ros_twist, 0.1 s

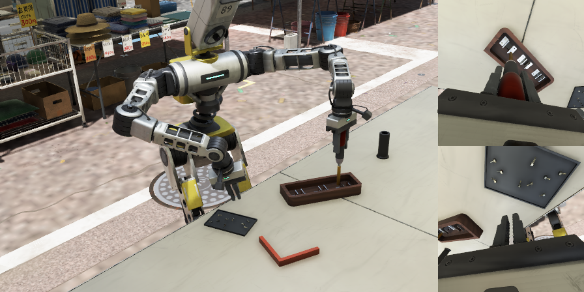R 453 -131 74, -8 32 -94, -47 -85 -25, 8. L 529 243 172, 0 0 -100, 25 -97 0, 35. Base. Camera 1668 -807 930, -80 41 -43, 48 87 -6

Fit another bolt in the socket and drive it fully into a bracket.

right_twist: {linear: {x: -0.016, y: -0.049, z: -0.036}, angular: {x: -0.46, y: 0.30, z: -1.45}}
right_gripper: {position: 0.009}
left_twist: {linear: {x: 0.000, y: 0.000, z: 0.000}, angular: {x: 0.00, y: 0.00, z: 0.00}}
left_gripper: {position: 0.025}
cmd_vel: {linear: {x: 0.000, y: 0.000}, angular: {z: 0.00}}
